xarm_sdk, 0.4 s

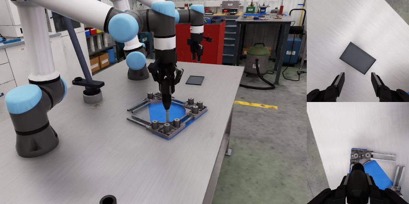R 493 -147 956, 2 0 -100, -98 17 -2, 34. L 446 464 910, 1 0 -100, 64 -76 1, 60. Camera 791 -895 1283, -39 81 -43, 91 41 -4
right.set_servo_cartesian([492.8, -146.6, 956.4, -178.8, 0.4, -99.9])
right.set_gripper_position(337)
left.set_servo_cartesian([445.7, 464.4, 910.4, 179.5, -0.4, 40.2])
left.set_gripper_position(601)

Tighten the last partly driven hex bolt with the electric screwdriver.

right.set_servo_cartesian([484.4, -154.5, 956.4, -179.1, 0.3, -99.9])
right.set_gripper_position(245)
left.set_servo_cartesian([445.7, 464.5, 910.5, 179.4, -0.5, 40.1])
